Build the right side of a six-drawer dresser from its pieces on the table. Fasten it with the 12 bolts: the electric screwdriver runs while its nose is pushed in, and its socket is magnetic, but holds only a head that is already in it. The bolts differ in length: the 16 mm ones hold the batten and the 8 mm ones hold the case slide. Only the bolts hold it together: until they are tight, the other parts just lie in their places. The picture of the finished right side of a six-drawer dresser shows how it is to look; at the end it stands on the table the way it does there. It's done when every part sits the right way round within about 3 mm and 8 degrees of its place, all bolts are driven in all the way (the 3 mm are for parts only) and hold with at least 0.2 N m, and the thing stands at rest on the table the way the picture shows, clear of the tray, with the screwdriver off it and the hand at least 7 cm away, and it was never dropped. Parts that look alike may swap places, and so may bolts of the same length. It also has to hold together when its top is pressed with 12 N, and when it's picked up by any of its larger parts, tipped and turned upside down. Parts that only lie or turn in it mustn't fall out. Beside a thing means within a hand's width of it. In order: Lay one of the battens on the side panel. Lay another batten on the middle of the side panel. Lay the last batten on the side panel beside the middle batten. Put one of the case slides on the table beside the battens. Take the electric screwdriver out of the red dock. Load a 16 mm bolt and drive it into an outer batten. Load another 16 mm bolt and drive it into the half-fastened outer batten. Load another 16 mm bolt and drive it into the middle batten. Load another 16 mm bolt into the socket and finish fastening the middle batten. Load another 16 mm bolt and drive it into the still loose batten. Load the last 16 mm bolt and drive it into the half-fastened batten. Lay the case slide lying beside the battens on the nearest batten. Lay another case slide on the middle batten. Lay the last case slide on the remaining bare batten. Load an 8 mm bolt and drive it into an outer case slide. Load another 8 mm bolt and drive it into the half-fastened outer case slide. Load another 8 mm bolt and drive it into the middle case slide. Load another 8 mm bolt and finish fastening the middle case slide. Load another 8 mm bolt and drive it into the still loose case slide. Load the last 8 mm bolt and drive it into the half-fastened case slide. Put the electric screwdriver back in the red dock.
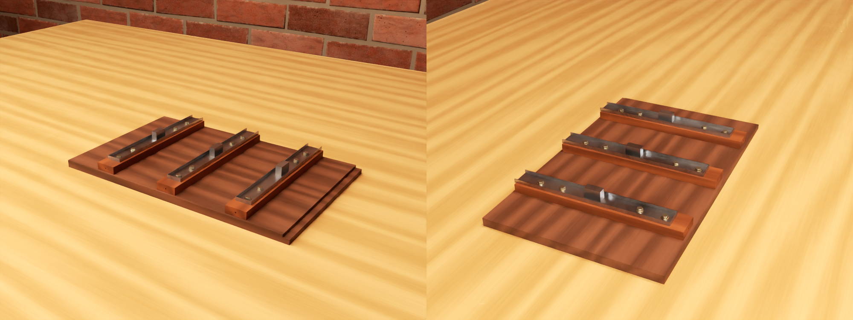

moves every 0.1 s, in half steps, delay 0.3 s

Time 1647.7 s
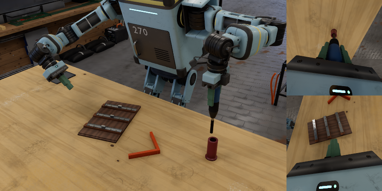C530 R414667561564571471459499409000e395634653 L563647487500600500563500577035e623596535

L500506500
hold
hold
hold
hold
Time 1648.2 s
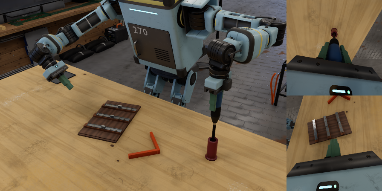C530 R414667561564571471459499409000e395634653 L564650486500600500563500577035e623596536

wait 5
L500502502
L500506502
L500508502
L500510500
L500510500
L500508500
L500508500
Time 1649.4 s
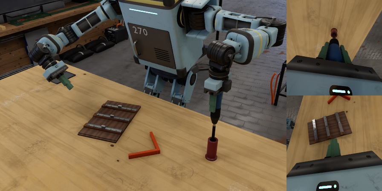C530 R414667561564571471459500409000e395634653 L564652487500600500563500577035e623596536

L500510500
L500508500
L500508500
L500508500
L500508500
